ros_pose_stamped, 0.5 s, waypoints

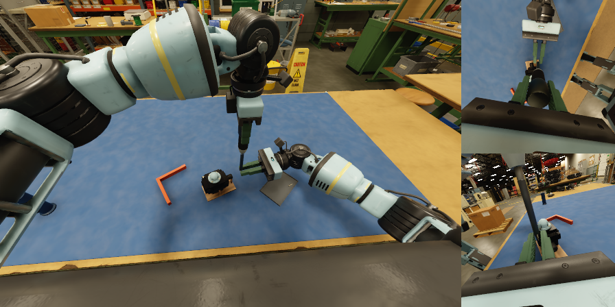R 477 -72 884, -14 98 -12, 99 14 0, 12. L 476 -63 1062, 0 -1 -100, -100 0 0, 35. Base. Head -4 50. Camera 175 -6 1342, 64 -5 -77, -7 -100 0
right_pose: {position: {x: 0.4775, y: -0.0718, z: 0.8844}, orientation: {x: -0.490, y: -0.564, z: -0.434, w: 0.503}}
right_gripper: {position: 0.0121}
left_pose: {position: {x: 0.4760, y: -0.0632, z: 1.0616}, orientation: {x: 0.708, y: -0.706, z: 0.002, w: 0.004}}
left_gripper: {position: 0.0346}
base: {forward: 0.0000, left: 0.0000, turn_left: 0.000}
head: {pan: -0.071, tilt: 0.872}

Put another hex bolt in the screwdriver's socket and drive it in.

right_pose: {position: {x: 0.4779, y: -0.0724, z: 0.8851}, orientation: {x: -0.491, y: -0.564, z: -0.434, w: 0.502}}
right_gripper: {position: 0.0001}
left_pose: {position: {x: 0.4732, y: -0.0516, z: 1.0665}, orientation: {x: 0.708, y: -0.706, z: 0.002, w: 0.004}}
left_gripper: {position: 0.0000}
base: {forward: 0.0000, left: 0.0001, turn_left: 0.000}
